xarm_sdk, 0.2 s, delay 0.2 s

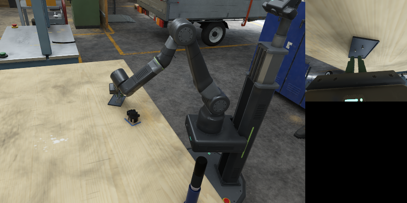R 579 -117 805, 5 -59 -80, 100 9 0, 10. Base. Camera 494 1000 1488, -8 -84 -54, -100 5 6
arm.set_servo_cartesian([578.8, -117.1, 804.9, -179.9, 36.7, 95.0])
arm.set_gripper_position(79)
base.move(0.0, 0.0, 0.0)

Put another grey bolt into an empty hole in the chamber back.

arm.set_servo_cartesian([579.2, -118.6, 793.1, -179.7, 38.0, 94.6])
arm.set_gripper_position(80)
base.move(0.0, -0.1, 0.0)
